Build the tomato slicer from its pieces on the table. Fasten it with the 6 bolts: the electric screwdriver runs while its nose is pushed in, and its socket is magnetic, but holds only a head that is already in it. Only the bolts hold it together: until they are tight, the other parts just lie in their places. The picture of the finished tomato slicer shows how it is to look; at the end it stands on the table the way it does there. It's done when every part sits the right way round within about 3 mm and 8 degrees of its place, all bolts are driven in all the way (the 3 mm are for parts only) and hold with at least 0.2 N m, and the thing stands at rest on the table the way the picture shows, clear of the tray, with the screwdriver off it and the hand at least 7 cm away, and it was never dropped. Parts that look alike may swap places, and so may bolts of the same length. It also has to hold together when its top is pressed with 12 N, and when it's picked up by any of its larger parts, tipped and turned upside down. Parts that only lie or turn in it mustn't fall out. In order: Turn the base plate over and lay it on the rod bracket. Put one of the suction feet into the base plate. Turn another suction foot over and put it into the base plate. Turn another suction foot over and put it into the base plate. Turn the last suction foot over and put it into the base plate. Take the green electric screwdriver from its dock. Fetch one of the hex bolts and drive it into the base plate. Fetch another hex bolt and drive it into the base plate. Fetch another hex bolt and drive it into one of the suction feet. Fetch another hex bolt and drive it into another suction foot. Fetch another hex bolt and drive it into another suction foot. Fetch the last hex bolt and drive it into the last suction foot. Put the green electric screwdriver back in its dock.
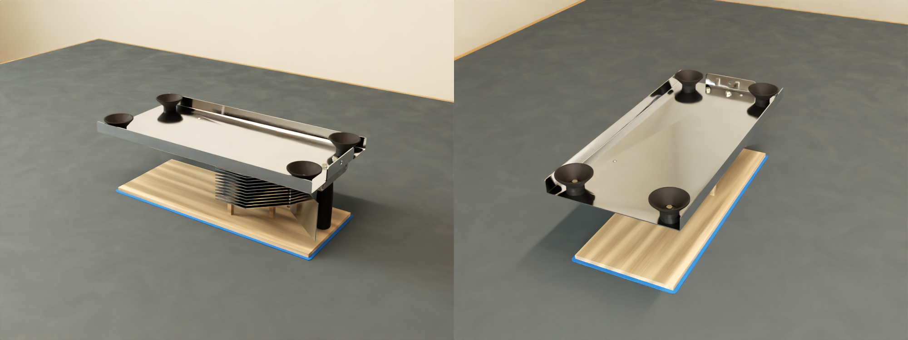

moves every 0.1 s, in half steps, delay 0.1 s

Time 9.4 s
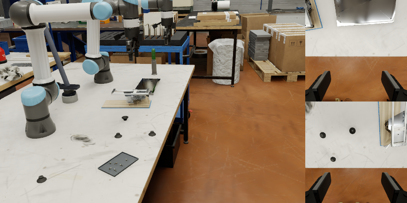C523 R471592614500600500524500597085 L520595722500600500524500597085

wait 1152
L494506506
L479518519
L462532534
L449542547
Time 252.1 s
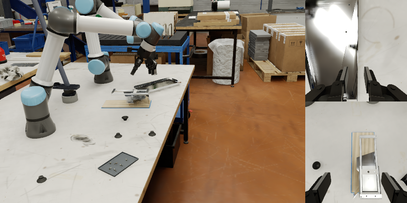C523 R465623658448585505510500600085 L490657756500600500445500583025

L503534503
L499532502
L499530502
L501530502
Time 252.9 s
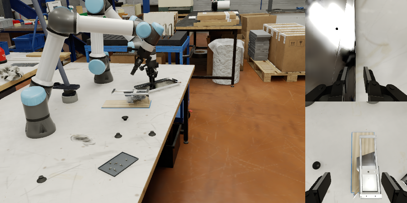C523 R465622658448585505510500600085 L491671757500600500445500583025

hold
hold
hold
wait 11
L500500500500500500478
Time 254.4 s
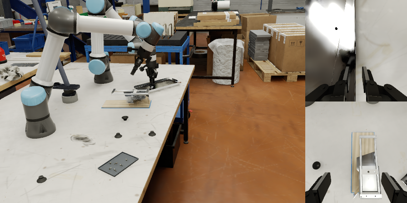C523 R465622658448585505510500600085 L491671757500600500445500583022

hold
hold
hold
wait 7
L501498498502500501500
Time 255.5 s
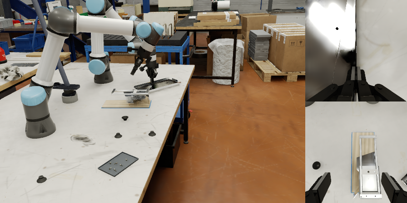C523 R465622658448585505510500600085 L491671757500600500445500583001

L501494498505500503500
L501490498507500504500
L502488499510500505500
L503486497511500507500
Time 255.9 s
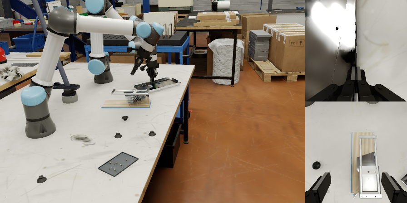C523 R465622658448585505510500600085 L491669757497600504445495583001

L503478495514500510500
L505476494518500511500
L504478493519500513500
L508476491521500514500
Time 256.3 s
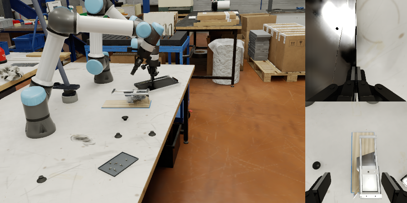C523 R465622658448585505510500600085 L492665755489598517446479581001

L509470489524500516500
L510468484526500517500
L512468484526500517500
R505500503506500500500 L511468482526500517500
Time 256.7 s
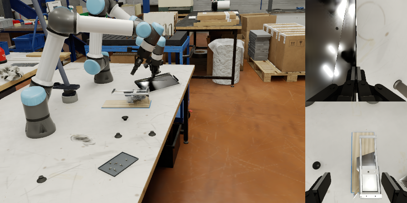C523 R465622658448585505510500600085 L494658753477591535450458575001

R511500503510500499500 L513468479526500517500
R518500503514500498500 L514470479527500519500
R522500504518500499494 L516470478527500519500
R522502504520500498500 L518474476527500519500
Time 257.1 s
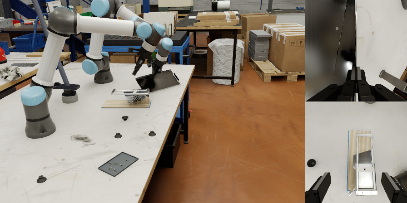C523 R469622659448585513509490599085 L496651748466578553456437564001

R522502504520500498492 L519476473524500518500
R526500504522500497500 L519478473524500518500
R529500506525500499497 L517480474524500518500
R529498506525502499500 L517480474524500516500
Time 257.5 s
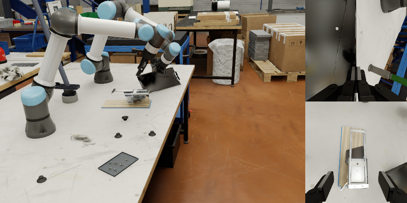C523 R474623660449582527508474596074 L500646743457562566466421551001

R526500504522502497497 L517480474524500516500
R526500504524500497500 L517476474524500516500
R526500504525500499500 L517470474524500516500
R526500504525500499500 L517462472524500516500
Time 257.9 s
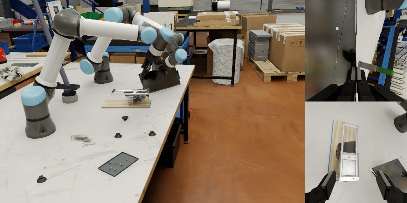C523 R480623661451577541508457590071 L504641737451544575475410537001

R526500504524500497495 L517454474524498518500
R528500504522502497500 L517442474524500518500
R528500504523502499500 L515428473524502516500
R528498504525500499497 L506416473517504509500
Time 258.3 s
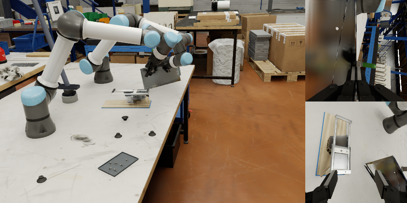C523 R486622662452569554508442581066 L507628731447525581486403521001

R528500502525500499495 L496412478508508506500
R526498504524500497500 L491406478503512503500
R526500504522500497497 L491402478502512501500
R526496504522502497500 L491402478502510499500
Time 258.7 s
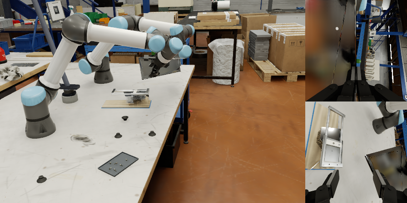C523 R492622663453560565506429570058 L506608726453522586490402519001

R526498503525502499497 L489404478502512499500
R526496503525500499500 L486406473502516499500
R526498503523500499500 L479410465502520501500
R526498504525500499500 L476416457502524501500
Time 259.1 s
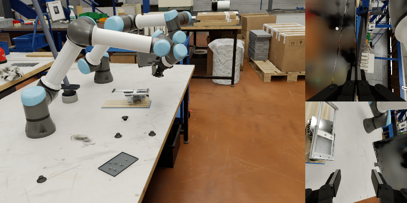C523 R498621663454549574505418557055 L503588719463522590491402520001

R526500504525500499495 L474426449502528501500
R526500504525500499500 L469444440502532501500
R526498504524500497500 L468464435502534501500
R526498504523500499500 L468500437502532499500
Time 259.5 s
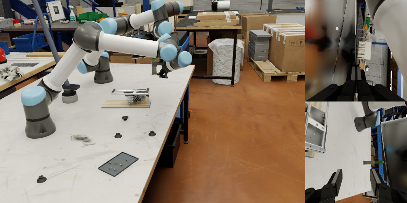C523 R503621664454537581504410543050 L497576709482522596496402522001

R525498505523500499496 L469538445502530499500
R524500503521500500500 L474566456502524499500
R521500502518500499500 L479580465498520501500
R517500501516500499500 L486572475498514501500
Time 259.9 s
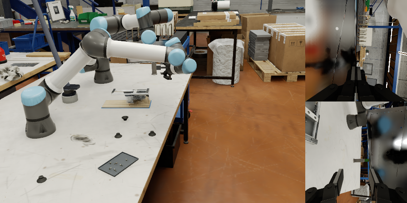C523 R509621665455524586502404528046 L491588697504520598500402520001

R513500502515500500500 L490554480498510501500
L495530489498506501500
R502502501504500501503
R500500500
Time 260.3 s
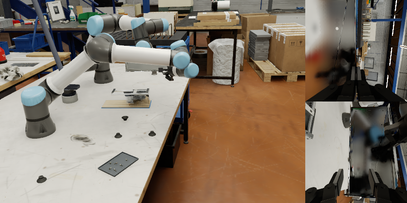C523 R511621666455518588502402521046 L489596694509520597502402520001

L500498500
hold
R500500500500500500503
R500500500500500500503
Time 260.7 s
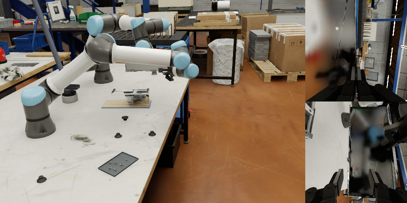C523 R511621666455518588502402521049 L489596694509521597502402521001

R500500500500500500495
hold
hold
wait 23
R494504506500500500494
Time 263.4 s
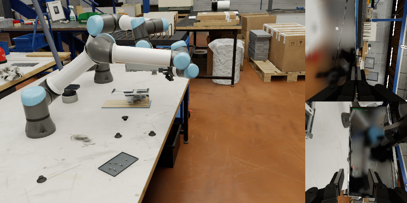C523 R511621666455518588502402521044 L489596694509521597502402521001

R480514525
R465524544500498500492
R454532554
R454532554500500500497
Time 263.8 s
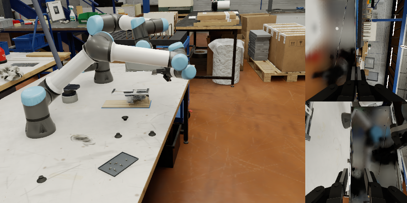C523 R505625672454517587502402520029 L489596694509521597502402521001

R465524544
R478516536
R485510527
R491508526499500498497
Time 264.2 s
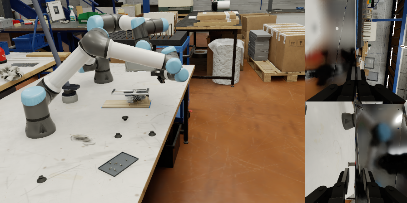C523 R498630682454517587502402520025 L489596694509521597502402521001

R495506525
R496504520
R499502509
hold
